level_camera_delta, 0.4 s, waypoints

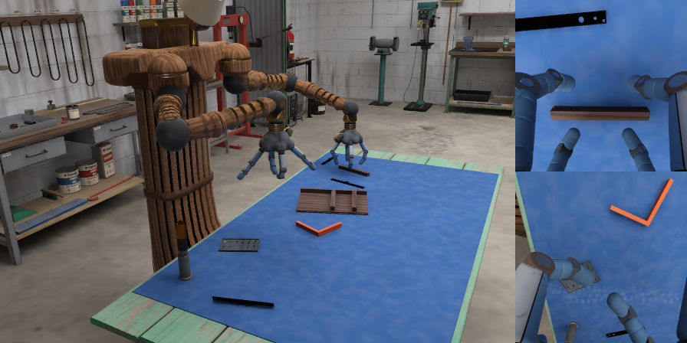R 55 617 1690, 0 100 0, 25 0 -97, 32, tips 0 -26 163, 146 0 157, 0 26 162, -143 0 160. L 456 798 2376, 0 100 0, -100 0 6, 104, tips 0 62 179, 62 0 179, 0 -62 179, -62 0 179. Base. Camera 866, -1 33 94, 100 3 0

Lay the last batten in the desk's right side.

R500500500500500500501t500500500i499500500m500501500r498500498 L500500500500500500498t500498500i499500500m500502500r502500500 B500500500
